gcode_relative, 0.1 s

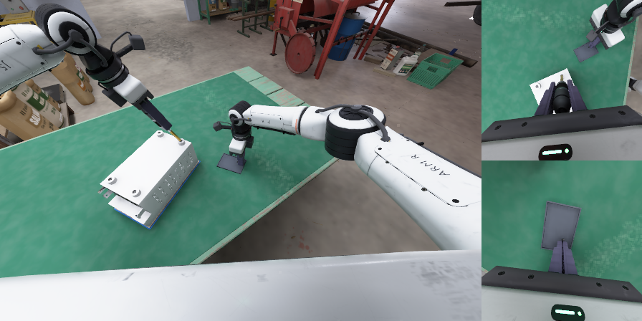R 550 -27 15, -1 0 -100, 93 -36 0, 2. L 546 219 253, 20 -20 -96, -68 -73 1, 30. Base. Camera 142 -4 592, 58 -3 -81, -5 -100 0

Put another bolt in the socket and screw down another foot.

T1 G91 G1 X0.0 Y0.0 Z0.0 A0.0 B0.0 C0.0 S0.0
T2 G91 G1 X0.0 Y0.0 Z0.0 A0.0 B0.0 C0.0 S0.0
